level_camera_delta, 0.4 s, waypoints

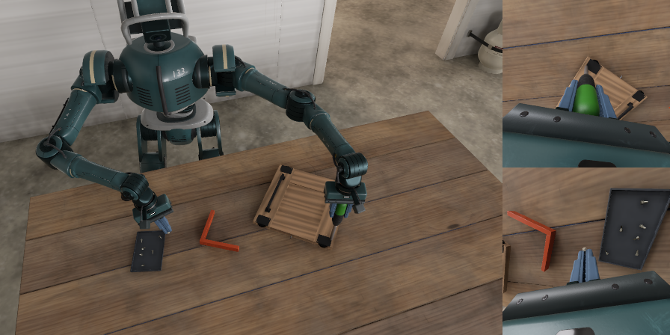R -270 1021 679, 29 96 -5, -90 25 -36, 2. L 269 924 672, 0 100 -1, -100 0 4, 32. Base. Camera 1847, 0 73 68, 100 0 0

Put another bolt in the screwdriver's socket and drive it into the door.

R514496500488470492498 L500507500500500500468 B500500500
